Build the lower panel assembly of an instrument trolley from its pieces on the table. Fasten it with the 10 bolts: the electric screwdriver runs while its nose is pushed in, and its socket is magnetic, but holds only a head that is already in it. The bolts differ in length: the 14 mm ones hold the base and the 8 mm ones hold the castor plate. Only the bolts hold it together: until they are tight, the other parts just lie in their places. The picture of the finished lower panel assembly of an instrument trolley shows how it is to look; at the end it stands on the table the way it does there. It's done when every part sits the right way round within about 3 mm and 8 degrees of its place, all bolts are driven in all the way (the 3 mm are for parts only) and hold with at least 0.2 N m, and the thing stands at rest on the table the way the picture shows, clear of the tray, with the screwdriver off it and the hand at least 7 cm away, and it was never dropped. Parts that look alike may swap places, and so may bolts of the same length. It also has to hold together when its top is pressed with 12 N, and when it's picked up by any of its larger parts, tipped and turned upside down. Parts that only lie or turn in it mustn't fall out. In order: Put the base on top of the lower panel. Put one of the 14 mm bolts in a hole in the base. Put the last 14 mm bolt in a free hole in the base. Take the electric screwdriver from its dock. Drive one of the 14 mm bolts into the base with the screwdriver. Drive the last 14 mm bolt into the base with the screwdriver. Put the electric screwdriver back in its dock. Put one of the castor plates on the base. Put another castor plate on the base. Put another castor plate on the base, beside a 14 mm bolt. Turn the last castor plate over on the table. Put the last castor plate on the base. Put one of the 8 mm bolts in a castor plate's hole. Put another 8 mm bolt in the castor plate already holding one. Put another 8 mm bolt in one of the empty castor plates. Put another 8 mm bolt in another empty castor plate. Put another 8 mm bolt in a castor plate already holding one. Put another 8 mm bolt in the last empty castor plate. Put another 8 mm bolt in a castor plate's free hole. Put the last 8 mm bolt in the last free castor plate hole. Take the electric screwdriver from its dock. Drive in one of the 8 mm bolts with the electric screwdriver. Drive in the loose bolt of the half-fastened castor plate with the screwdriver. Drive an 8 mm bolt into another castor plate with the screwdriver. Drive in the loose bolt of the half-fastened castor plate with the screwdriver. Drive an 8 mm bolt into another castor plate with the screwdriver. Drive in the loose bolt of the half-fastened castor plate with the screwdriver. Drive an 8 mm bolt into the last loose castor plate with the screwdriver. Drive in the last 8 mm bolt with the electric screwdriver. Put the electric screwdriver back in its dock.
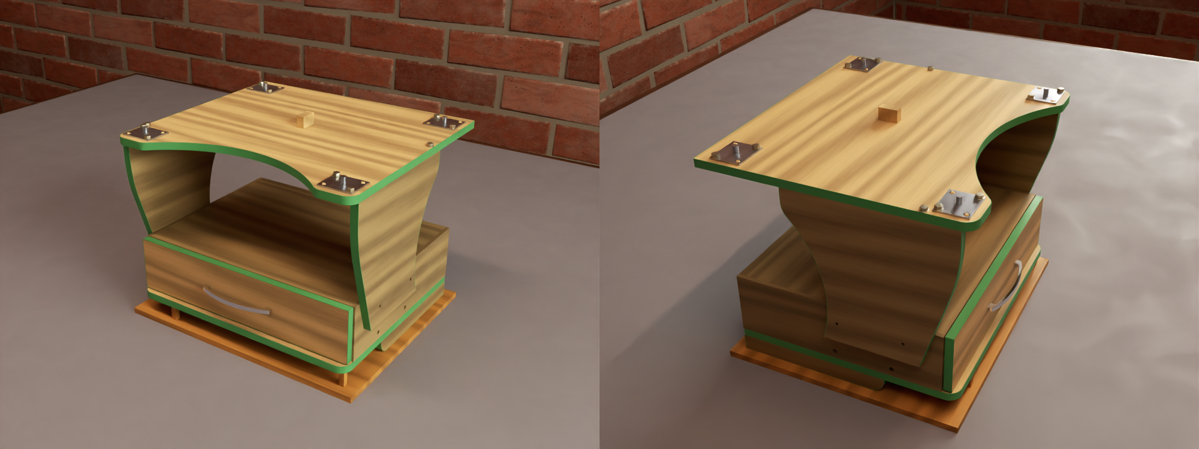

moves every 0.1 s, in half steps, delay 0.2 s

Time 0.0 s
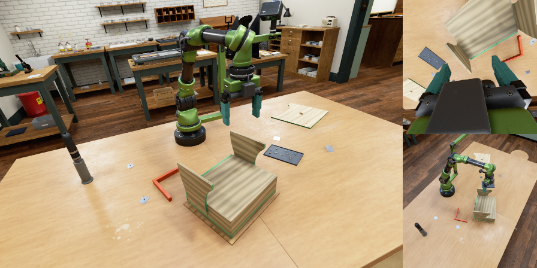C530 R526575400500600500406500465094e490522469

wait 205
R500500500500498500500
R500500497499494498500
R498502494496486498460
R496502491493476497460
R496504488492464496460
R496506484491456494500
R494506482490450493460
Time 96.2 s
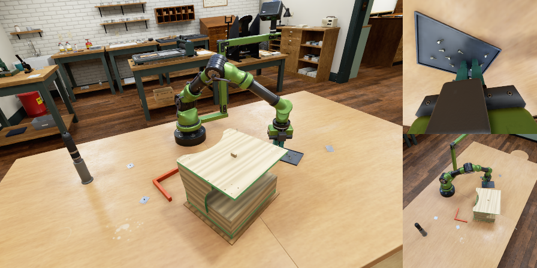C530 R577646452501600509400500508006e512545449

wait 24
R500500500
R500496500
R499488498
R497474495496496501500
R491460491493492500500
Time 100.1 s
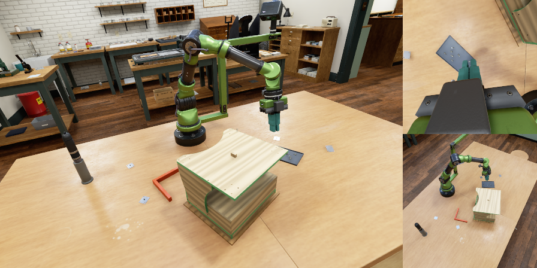C530 R564606436509597476406501467006e488521471

R448438431477470489500
R444446429479470488500
R441456429480470485500
R439464428480470485500
R439470426481470484500
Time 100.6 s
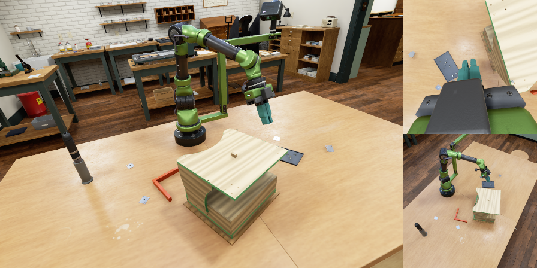C530 R551590418528588463419501442006e478516490

R442474426481470484500
R439480426482470481500
R438484424483470480500
R438488424485468479500
R439492426485468479500e439518418
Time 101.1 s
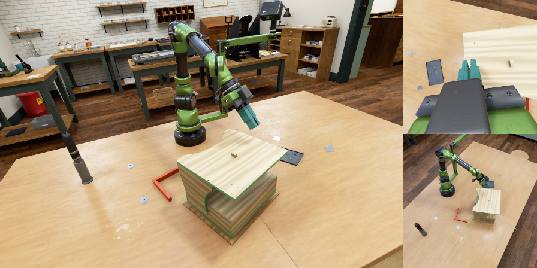C530 R534583397552575460438501422006e475516488

R436496425485468479500
R435496426486470478500e429540408
R438500427491470477500e441550404
R440504430491468477500
R438506431491470477500
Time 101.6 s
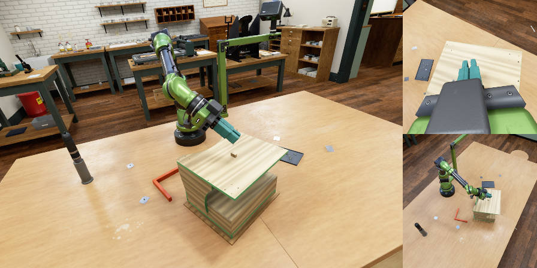C530 R517581377577557470463501407006e458525464

R441508434494474477500
R452512446496478481500
R465516461498484487500
R479514478500492493500
R490512490499496496500
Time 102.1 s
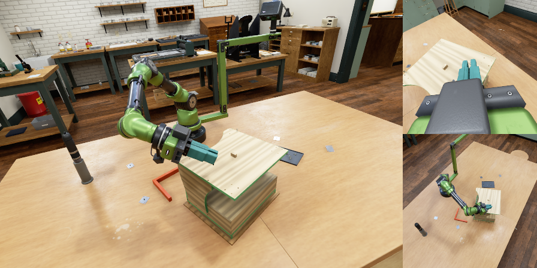C530 R502583360591539489488500401006e445547442

R498510497
R500506500
hold
hold
hold
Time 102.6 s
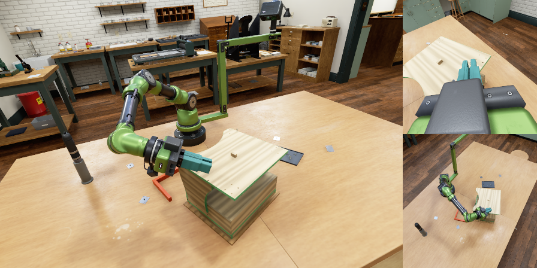C530 R500586358593536492491500400006e444550440

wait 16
R500502500
R500506500
R497512500
R496516501
R496518501
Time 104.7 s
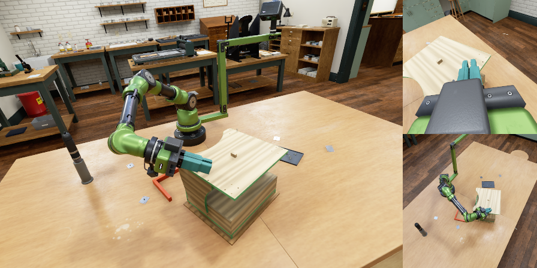C530 R499587358593536492491500400006e444550439

R497516500
R500512500
R500508500
R500506500
R499504498
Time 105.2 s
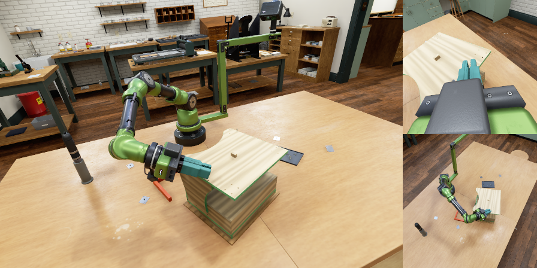C530 R499591358593536492491500400006e443552439

R500504500
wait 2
R502500499
R502502499
hold
R500502500
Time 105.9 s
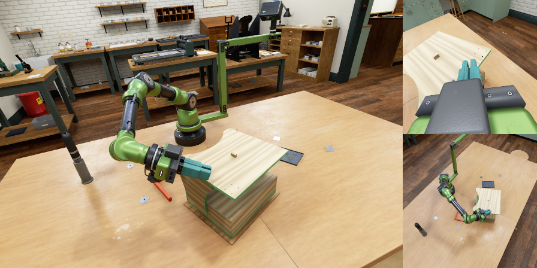C530 R499591358593536492491500400006e443552439

R501502502
R500502503
R498500501
R499498498
R499500498
R500502497
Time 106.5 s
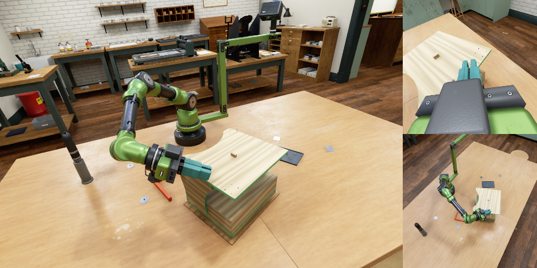C530 R499592358593536492491500400006e443552439

hold
R502502499
R501504502
hold
hold
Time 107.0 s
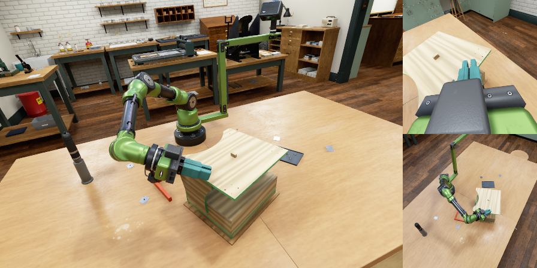C530 R499592358593536492491500400006e443552439

R500500500
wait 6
R500500500500500500514
R501500502500500500506
hold
hold
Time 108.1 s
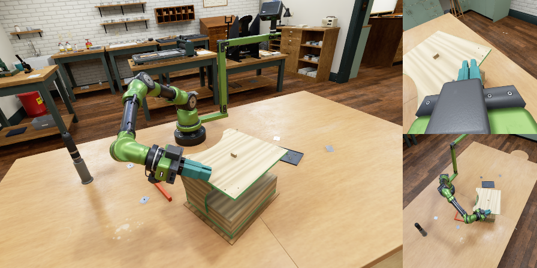C530 R499592358593536491491500400006e443552439

R500500500
hold
hold
hold
hold
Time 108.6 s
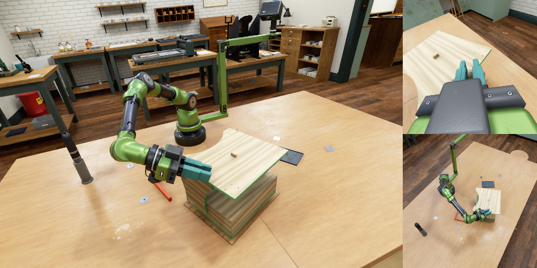C530 R499592358593536492491500400012e443552439

hold
hold
hold
hold
hold
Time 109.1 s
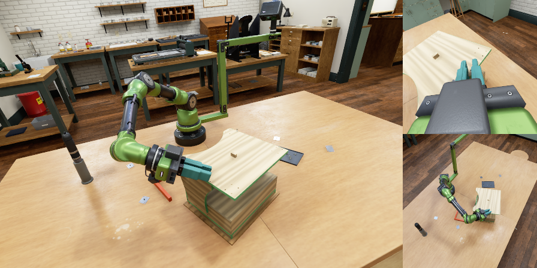C530 R499592358593536492491500400012e443552439

hold
hold
hold
hold
hold
hold
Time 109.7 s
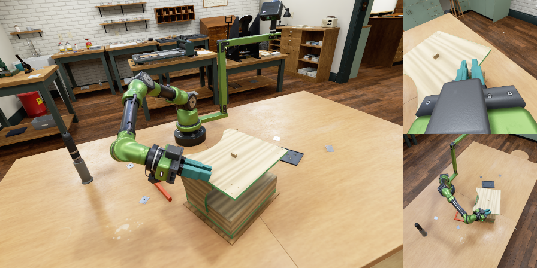C530 R499592358593536492491500400012e443552439

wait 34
R500498500
R500496500
R496490501500502500500
R490484500501506502540
R477480502501514504540e501466526
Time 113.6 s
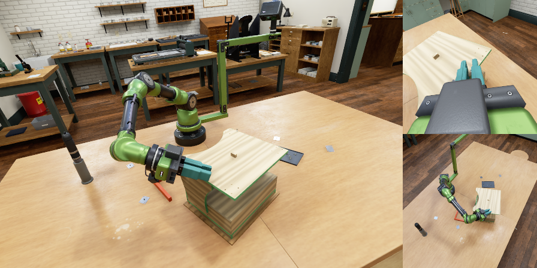C530 R499592358593536491491500400012e443552439

R460478502502524506540e508446541
R439478504503536508540e518430556
R423480506503546510500e532422565
R413484509503552510500e545426566
R409490511505554511500
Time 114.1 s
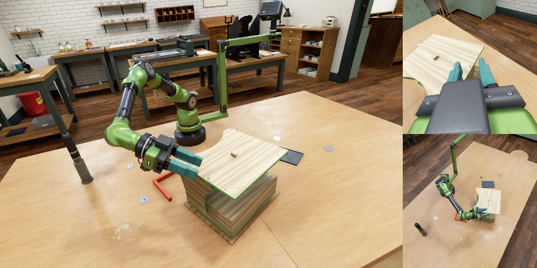C530 R488586359586542472469501405053e447536451

R409494514507554510500
R408498516509552509500e531460554
R411504520509552509500
R410508525509552509500
R406512530510554507500
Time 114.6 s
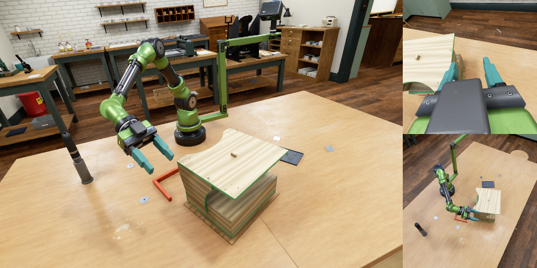C530 R463584363559551437427501432058e456523467

R408516534511554505500
R414520537511552505500
R415522539512552503500
R414524542512554503500
R415526546513554501500
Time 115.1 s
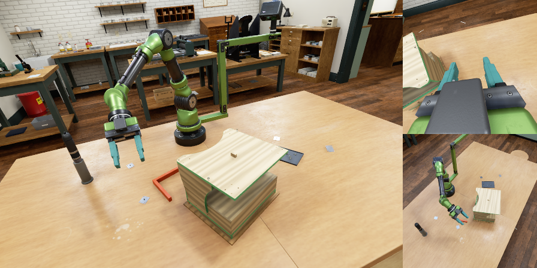C530 R439588372520560423403501476058e462519478

R419526551513554501500
R421526552512554499500
R425526554512554496500
R426526558512554496500
R427526560511554495500
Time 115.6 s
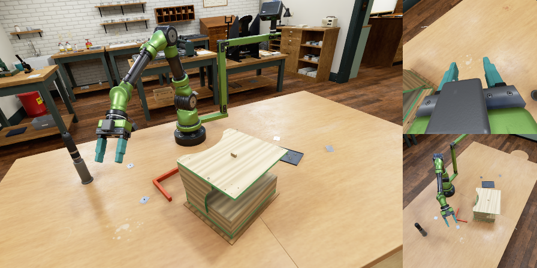C530 R417595385481569430404501527058e465517482

R427528560510554493500
R428526561510554493500
R432522566510554493500
R435522571509556491500
R438520572507556490500
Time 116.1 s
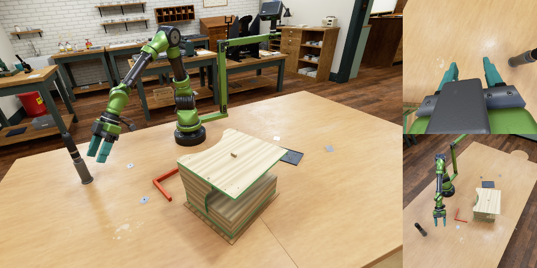C530 R397602401456577454428501569058e469518475

R441518569506554491500
R443518568505552489500
R449516559503544490500
R457514546503532493500
R468508528502520496500
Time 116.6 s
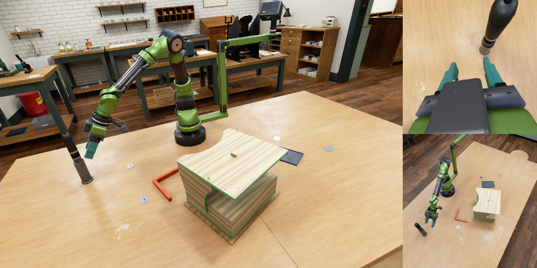C530 R381607420448584483470501595058e470523463

R477504512502510499500
R485504503500504500500
R493502500
R497502500
hold
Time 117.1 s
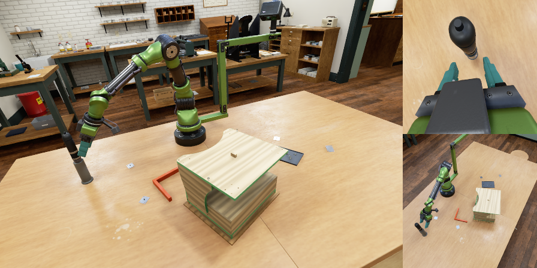C530 R374609425448585491483500599058e467525459

hold
hold
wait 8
R497500500
R494498499
R492498499
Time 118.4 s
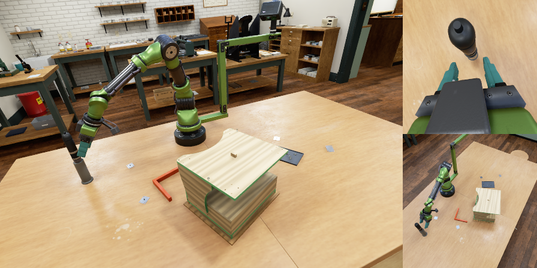C530 R374609425448585491483500599058e467525459

R484498499
R476498497
R470500497
R469500495500500500486
R472500495
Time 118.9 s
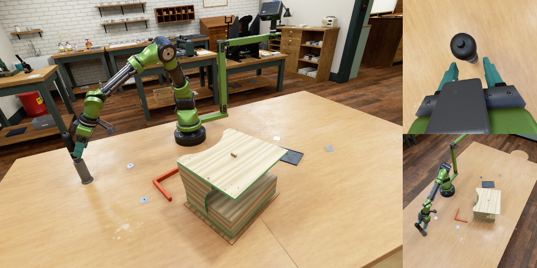C530 R369609425448585491483500599058e463527458

R478500496
R484498499
R490498500
hold
hold
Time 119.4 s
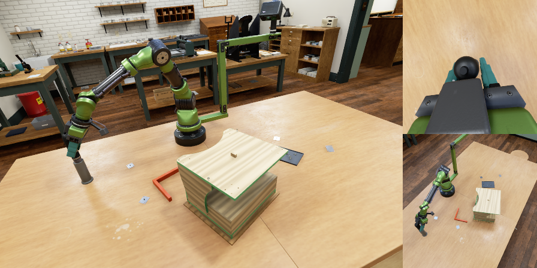C530 R363609424448585491483500599044e459529456

R500500500500500500460
R498500501500500500460
R500500500500500500490
R500500500500500500490
R500500500500500500490
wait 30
R500494500
R500486500
R500470500
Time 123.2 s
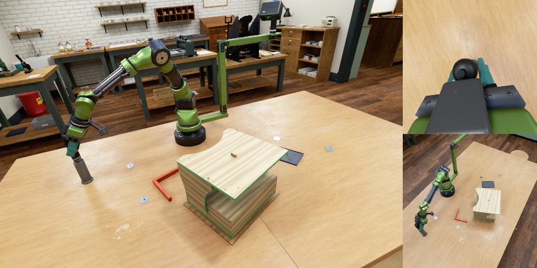C530 R363609424448585491483500599036e459529456

R499456498e512494506
R499446498
R500442500
R501440502
R503440500
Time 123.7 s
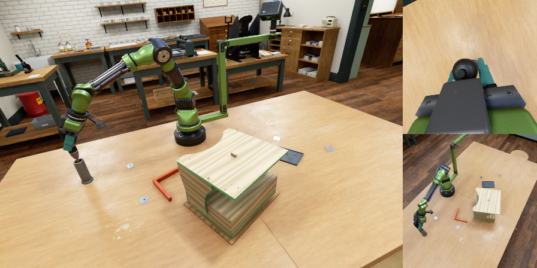C530 R363599424448585491483500599036e462527459

R502442499
R503444498
R516450496502498499500
R535458490502498496500
R559468482501496492500
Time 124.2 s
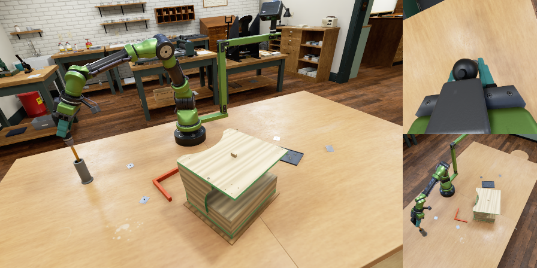C530 R364584424449585491483500599036e464524463

R579476480500496490500
R594480477502494489500
R600482475503492488500
R603482475503492488500
R605478479503492488500
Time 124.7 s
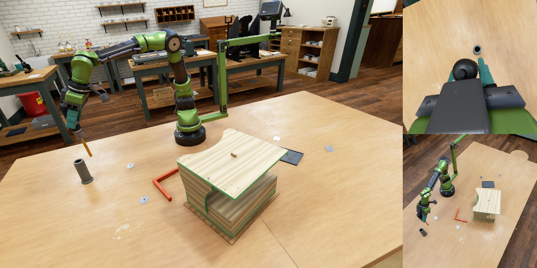C530 R384576419456589490478500598036e472519472

R608476482503488488500
R609478483502486489500
R609478483501486492500
R608478486502484496500
R607478487503482498500
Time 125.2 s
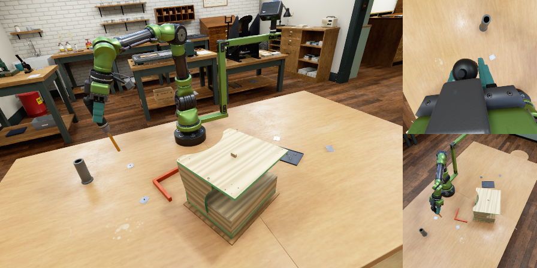C530 R412570414466593488468500595036e473516488

R606478490500482497500
R605478496499482498500
R603478500500480500500
R603478503500480500500
R604480504502480499500
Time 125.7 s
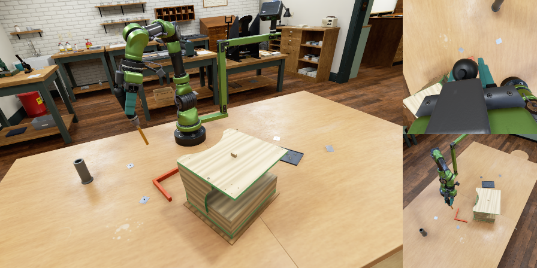C530 R441564412470594484453500588036e466515499

R603480507502480499500
R603480507500482500500
R605482509498484501500
R606484510497484502500
R603486513496484505500
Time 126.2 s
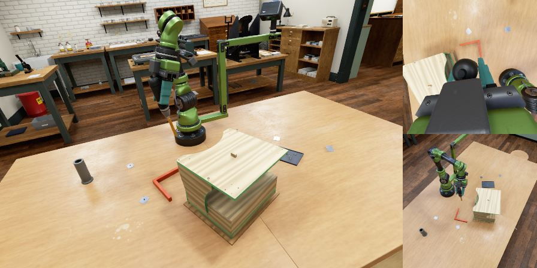C530 R469559413473594479438500579036e466516500

R599488515493486507500
R599488515491490509500
R599488518491492509500
R598492520491492509500
R598494523490492507500
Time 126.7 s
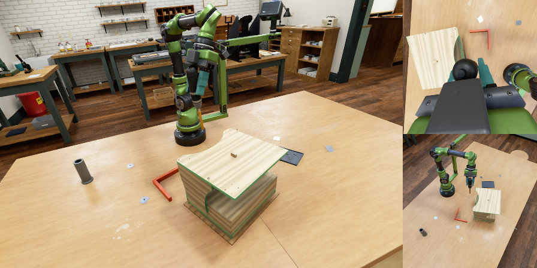C530 R496556417470591470429500571036e471515497

R592496522492494506500
R583498519492494506500
R562502515494496505500
R540504508497498502500
R520502503498498501500
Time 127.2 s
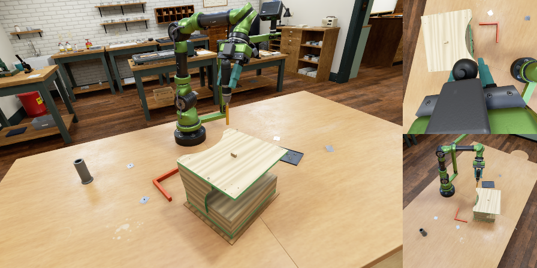C530 R521555423466586461425500566036e480515493

hold
hold
hold
hold
hold
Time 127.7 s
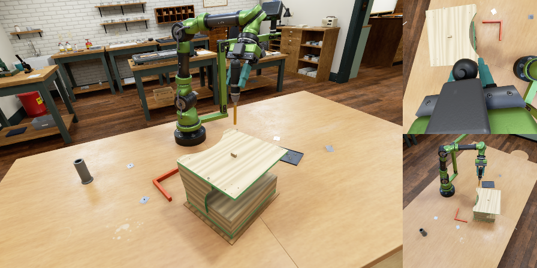C530 R524556423466585460424500565036e482516492

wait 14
R500500497
R501502494
R501502492499500498500
R503502490
R503502490
R504504492499500498500
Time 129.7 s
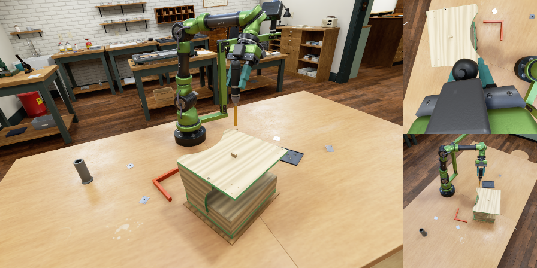C530 R524556422466585460424501565036e482516492

R504506492
R502506496
R500506497
R500506500
R500506500
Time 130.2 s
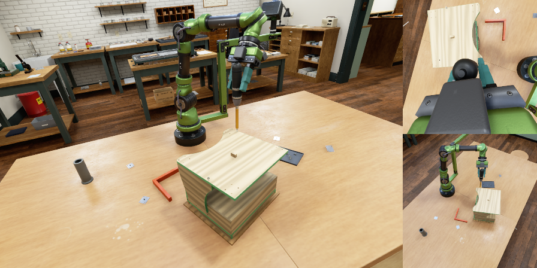C530 R525558420467585459424502565036e483516491

R500502500
R499500498
R500500500
R500500500
R500500500
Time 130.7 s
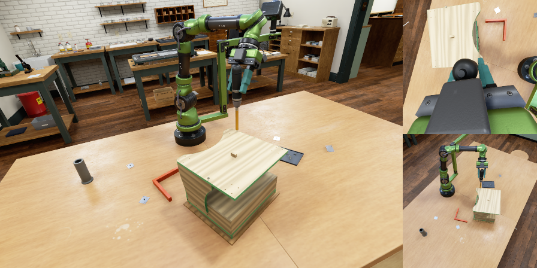C530 R525559420467585459424502565036e483516491

R500502500
hold
R502504499
R502506499
hold
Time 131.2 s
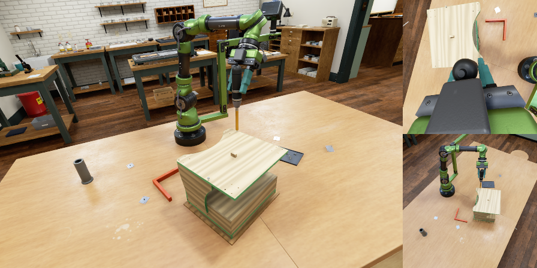C530 R525559420467585459424502565036e483516491

R500506500
R500508500
hold
hold
hold
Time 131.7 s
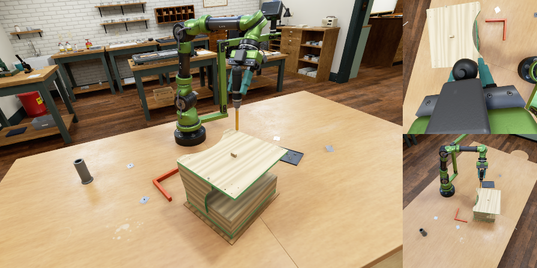C530 R525560420467585459424502565036e483516491

hold
hold
hold
hold
hold
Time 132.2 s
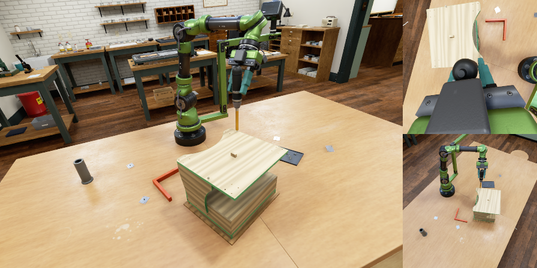C530 R525560420467585459424502565036e483516491

R500506500
hold
R500508500
hold
hold
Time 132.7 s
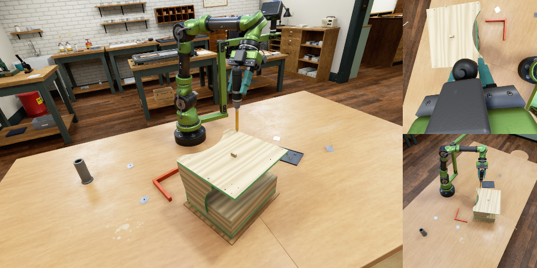C530 R525560420467585459424502565036e483516491

hold
hold
hold
R500508500
hold
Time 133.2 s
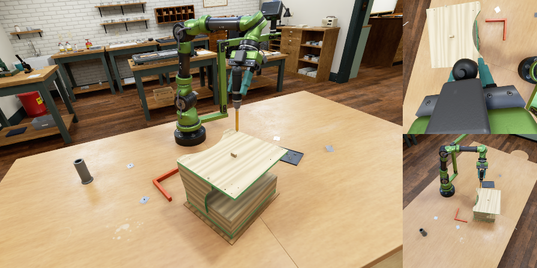C530 R525560420467585459424502565036e483516491

hold
hold
hold
R500508500
hold
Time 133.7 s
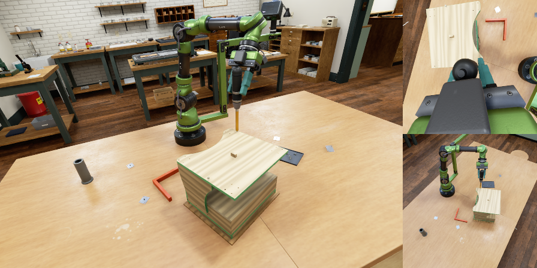C530 R525561420467585459424502565036e483516491

hold
hold
hold
hold
hold
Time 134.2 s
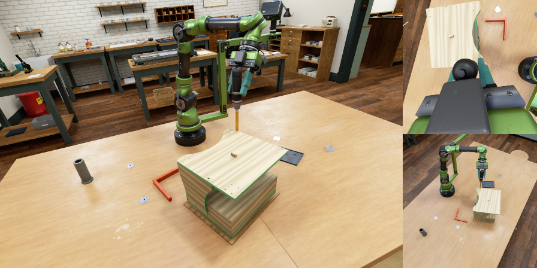C530 R525561420467585459424502565036e483516491

hold
hold
hold
hold
hold
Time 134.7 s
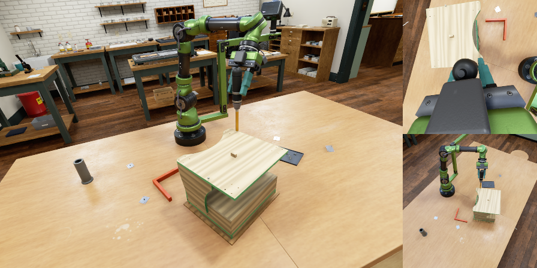C530 R525561420467585459424502565036e483516491

R500508500
hold
R500508500
hold
R497508500
